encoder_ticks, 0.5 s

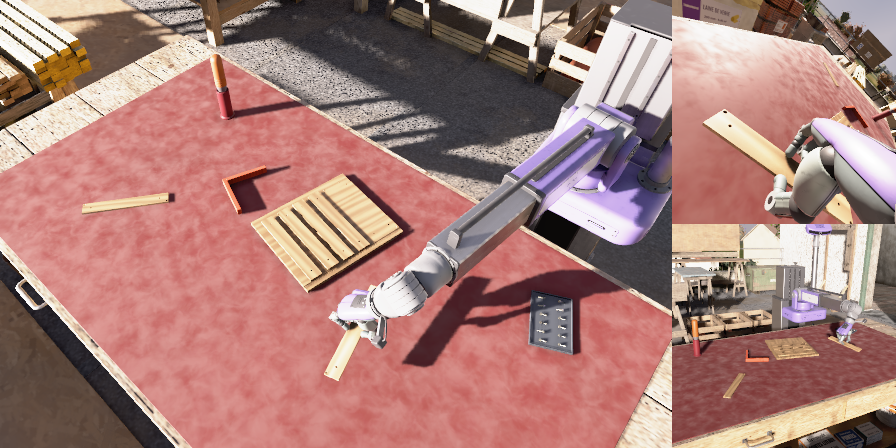R joints 7 94 245 -29 -85 70, 799 -169 56, -4 11 -99, 22 -97 -11, 9, tips 17 27 105, 18 69 104, 7 32 70, -8 28 64, -17 31 56. Torso joints 480. Base. Camera 1235 149 1092, -48 -41 -77, -65 76 0
2127,3117,245,1722,1085,2849,9,17,27,105,18,69,104,7,32,70,-8,28,64,-17,31,56,480,0,0,2048

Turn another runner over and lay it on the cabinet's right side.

2239,3134,205,1783,1049,2799,0,17,33,103,18,62,101,7,32,71,-8,29,63,-16,31,58,480,0,0,2048
